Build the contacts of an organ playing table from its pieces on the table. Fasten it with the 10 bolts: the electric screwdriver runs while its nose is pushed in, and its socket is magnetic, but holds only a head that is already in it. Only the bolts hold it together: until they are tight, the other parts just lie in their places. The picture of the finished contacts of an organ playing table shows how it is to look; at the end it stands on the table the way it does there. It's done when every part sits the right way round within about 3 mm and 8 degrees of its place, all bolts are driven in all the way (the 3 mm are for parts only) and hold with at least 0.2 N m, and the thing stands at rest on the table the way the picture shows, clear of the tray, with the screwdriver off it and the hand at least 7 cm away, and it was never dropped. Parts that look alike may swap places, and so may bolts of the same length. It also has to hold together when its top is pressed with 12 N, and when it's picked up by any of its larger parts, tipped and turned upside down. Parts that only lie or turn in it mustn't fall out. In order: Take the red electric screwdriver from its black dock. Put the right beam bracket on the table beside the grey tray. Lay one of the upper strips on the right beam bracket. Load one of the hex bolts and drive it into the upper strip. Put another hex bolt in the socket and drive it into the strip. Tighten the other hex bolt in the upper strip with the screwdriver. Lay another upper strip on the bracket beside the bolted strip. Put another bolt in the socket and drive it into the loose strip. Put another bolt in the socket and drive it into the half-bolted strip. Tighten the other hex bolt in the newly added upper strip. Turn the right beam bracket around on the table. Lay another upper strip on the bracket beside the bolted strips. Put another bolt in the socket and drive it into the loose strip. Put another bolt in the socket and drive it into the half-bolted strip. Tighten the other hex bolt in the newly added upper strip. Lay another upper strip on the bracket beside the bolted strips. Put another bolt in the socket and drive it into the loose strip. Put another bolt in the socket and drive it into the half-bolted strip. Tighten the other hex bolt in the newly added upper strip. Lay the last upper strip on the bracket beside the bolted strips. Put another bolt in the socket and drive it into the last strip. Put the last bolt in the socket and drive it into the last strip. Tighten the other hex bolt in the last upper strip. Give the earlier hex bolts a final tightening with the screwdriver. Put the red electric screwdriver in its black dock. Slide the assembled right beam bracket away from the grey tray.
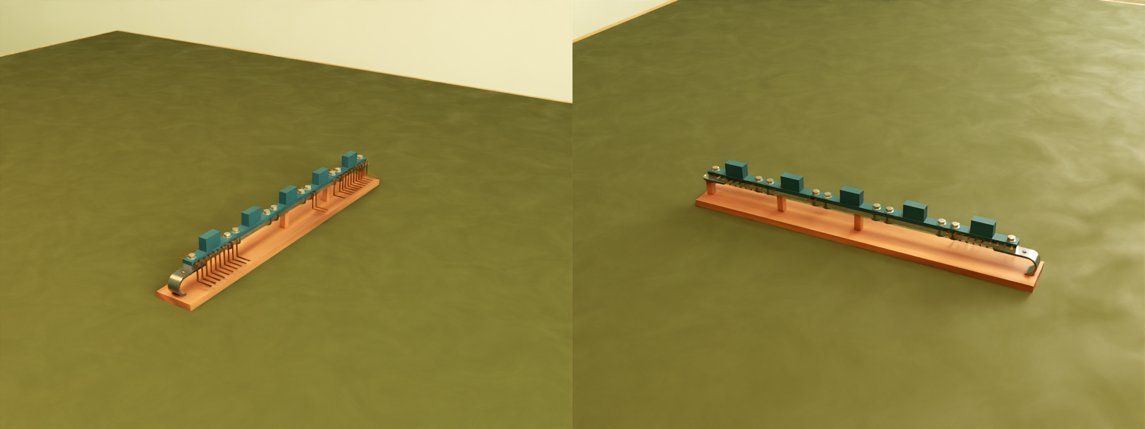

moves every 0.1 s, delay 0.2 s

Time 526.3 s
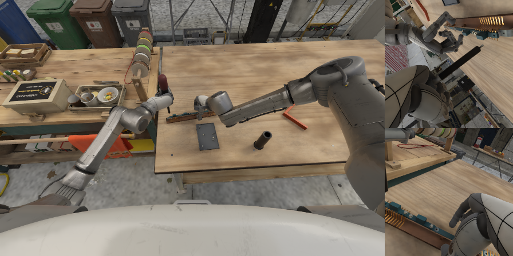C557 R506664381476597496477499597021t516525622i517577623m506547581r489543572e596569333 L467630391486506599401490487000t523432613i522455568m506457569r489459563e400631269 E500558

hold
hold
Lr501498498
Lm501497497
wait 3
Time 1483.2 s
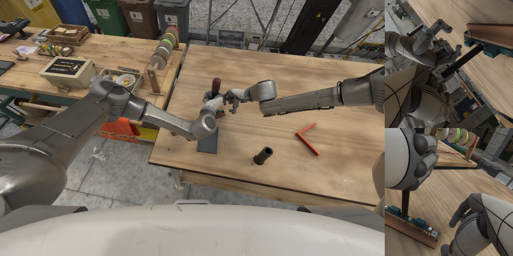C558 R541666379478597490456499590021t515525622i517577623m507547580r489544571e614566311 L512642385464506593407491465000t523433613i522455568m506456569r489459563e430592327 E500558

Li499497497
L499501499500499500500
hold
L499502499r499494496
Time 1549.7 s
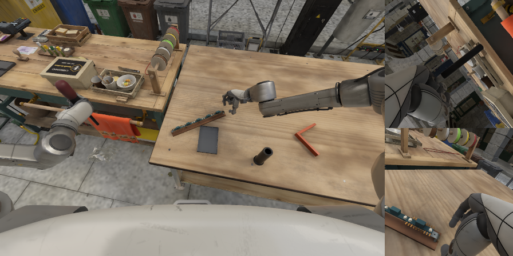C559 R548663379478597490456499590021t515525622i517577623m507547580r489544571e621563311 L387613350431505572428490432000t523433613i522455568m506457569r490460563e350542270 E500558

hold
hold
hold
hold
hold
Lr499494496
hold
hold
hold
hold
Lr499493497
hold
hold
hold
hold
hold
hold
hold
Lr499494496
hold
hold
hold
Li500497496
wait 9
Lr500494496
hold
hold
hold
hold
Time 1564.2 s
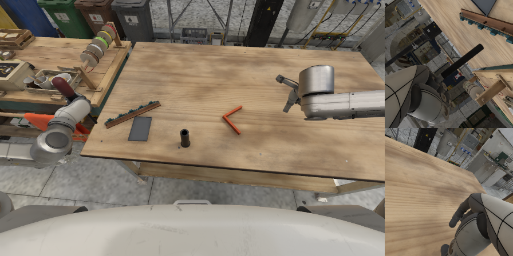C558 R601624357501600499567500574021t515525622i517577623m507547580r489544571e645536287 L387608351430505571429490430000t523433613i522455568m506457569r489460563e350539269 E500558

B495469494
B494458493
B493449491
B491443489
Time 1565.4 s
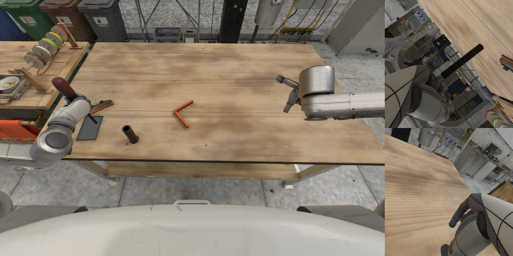C558 R605626354501600499568500573021t515525622i517577623m507547580r489544571e649537283 L391610351430505572428490431000t523433613i522455568m506457569r489459563e353541268 E500558

B496477495
B499489497
hold
hold
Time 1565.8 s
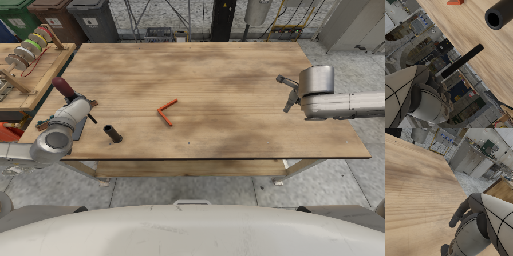C557 R601624357501600499568500574021t515525622i517577623m507547580r489544571e644535287 L387608352430505571429490431000t523433613i522455568m506457569r489459563e349539270 E500558

hold
hold
hold
Lr499494497
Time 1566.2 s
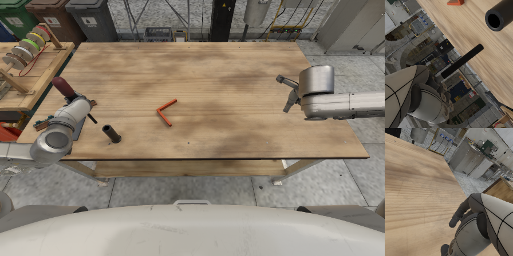C558 R601625354501600499568500574021t515525622i517577623m507547580r489544571e646537283 L387610349430506571429490431000t523433613i522455568m506457569r489459563e350540267 E500558

hold
hold
hold
hold
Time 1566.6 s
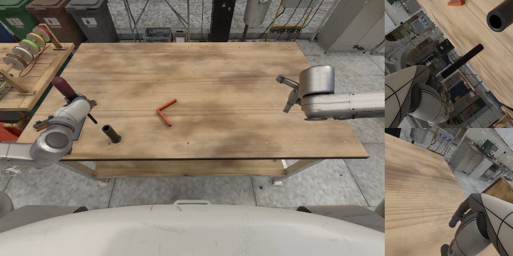C557 R600624358501600499568500574021t515525622i517577623m507547580r489544571e645535287 L386608352430505571429490431000t523433613i522455568m506457569r489459563e349539270 E500558

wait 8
Lr499494496
hold
hold
hold
hold
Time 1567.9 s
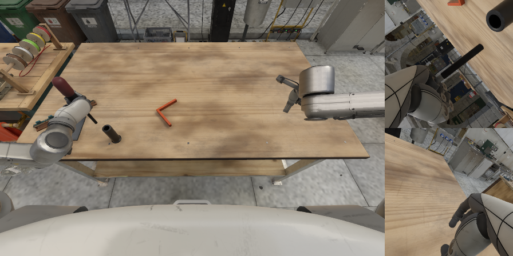C557 R600624358501600499568500574021t515525622i517577623m507547580r489544571e645535287 L386608352430505571429490431000t523433613i522455568m506457569r489460563e349539270 E500558

hold
hold
hold
Lr500493496
hold
Lm499494496
hold
hold
hold
hold
Lm500494496
hold
hold
hold
Lr499494496
Lm501494496
hold
hold
hold
hold
hold
Lm499494497
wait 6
Lm500494496r499493497
hold
hold
hold
hold
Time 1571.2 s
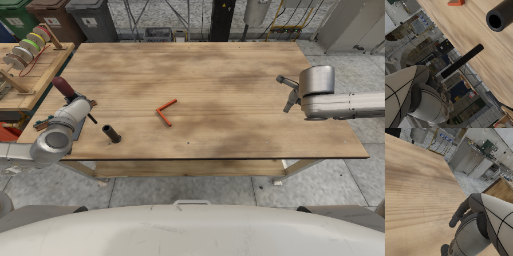C557 R600624358501600499568500574021t515525622i517577623m507547580r489544571e645535287 L386608352430505571429490431000t523433613i522455568m506456569r489459563e349539270 E500558

hold
L501498498500502499500m500495496
L501496497500507499500r500494496
L502495496500514500500
L503494495500522500500
L503494493500529499500
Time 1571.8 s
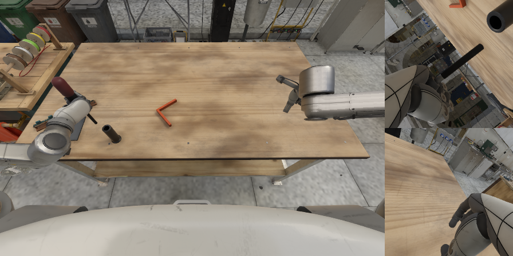C558 R600624358501600499568500574021t515525622i517577623m507547580r489544571e645535287 L387608352433505574426491434000t523433613i522455568m506457569r489459563e349537268 E500558

L504495491499534499500
L504497491499535500500
L504499493499535500500
L507501493498534500500r499494496
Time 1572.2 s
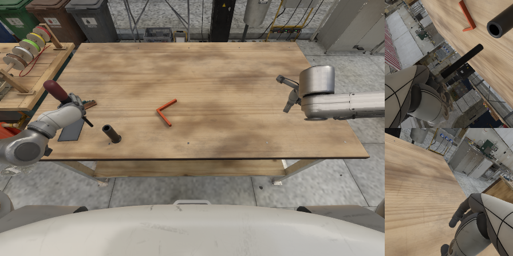C557 R600624358501600499568500574021t515525622i517577623m507547580r489544571e645535287 L391606350468504594406491468000t523433613i522455568m506457569r490459563e348528256 E500558

L512503491498532500500
L519506489498528500500e502501519
L526511486498519500500
L528514486499511501500
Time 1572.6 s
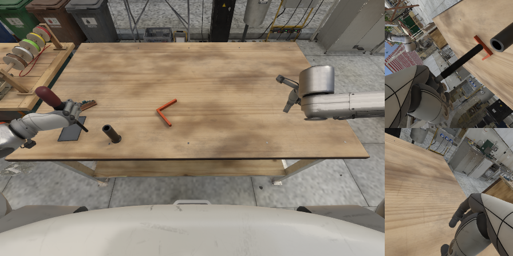C557 R600624358501600499568500574021t515525622i517577623m507547580r489544571e645535287 L396606346516504599402491517000t523433613i522455568m506457569r489460563e348525255 E500558

L522513488
L513509492
L506504495
hold
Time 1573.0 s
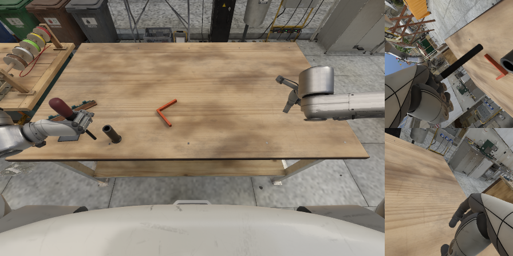C558 R600624358501600499568500574021t515525622i517577623m507547580r489544571e645536287 L407613341535505594407490535000t523433613i522455568m506457569r489460563e349529262 E500558

hold
hold
hold
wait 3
Li500497497
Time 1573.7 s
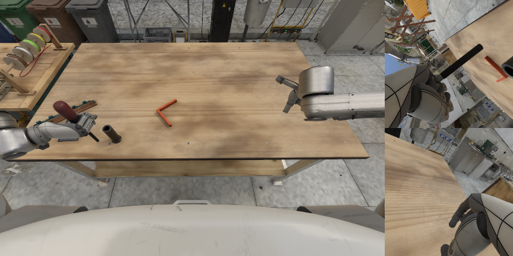C557 R600624358501600499568500574021t515525622i517577623m507547580r489544571e645536287 L408614340535505593407491535000t523433613i522455568m506457569r489460563e349529263 E500558

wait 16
Lm501494496
hold
Lr499493497
hold
hold
Lm499495496
Li501497496r499494496
hold
hold
Li500497496
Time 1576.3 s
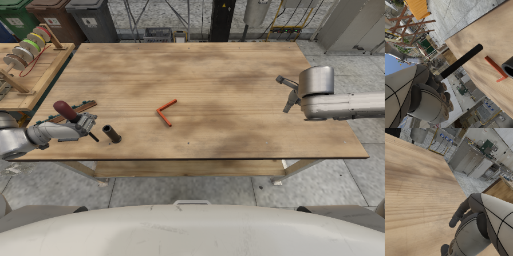C557 R600624358501600499568500574021t515525622i517577623m507547580r489544571e645536287 L408614340535505593407491535000t523433613i522455568m506456569r489459563e349529263 E500558

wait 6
L501499500
L501499503
L501499509
L501500517499500501500
L501501523
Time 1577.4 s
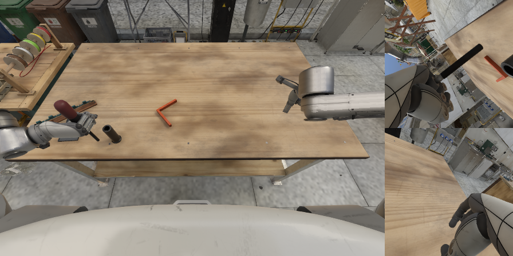C557 R600624358501600499568500574021t515525622i517577623m507547580r489544571e645536287 L408614341535505593407491535000t523433613i522455568m506457569r489459563e349530263 E500558

L501501526
L502501526
L502502522
L501503518e506506519
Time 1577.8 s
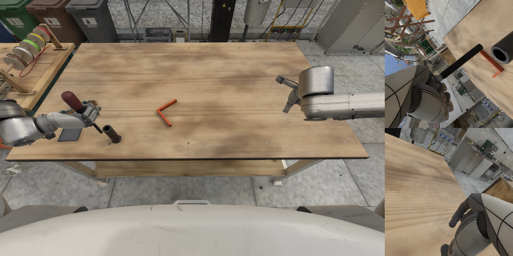C557 R600624358501600499568500574021t515525622i517577623m507547580r489544571e645536287 L409615352535505593407490536000t523433613i522455568m506457569r489459563e350532269 E500558

L501506510m500495497
L501508503
L500509499
L500509498r500494496
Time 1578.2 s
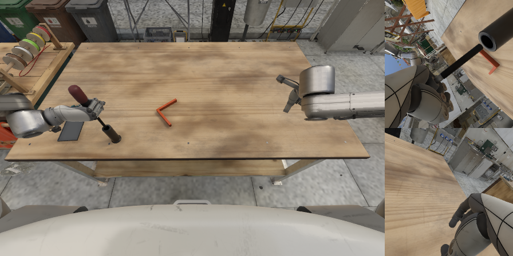C558 R600624357501600499568500574021t515525622i517577623m507547580r489544571e645535286 L409617359535505593407490536000t523433613i522455568m506456569r489459563e352534276 E500558

L501510498
L501511499
L501514500
L501517499
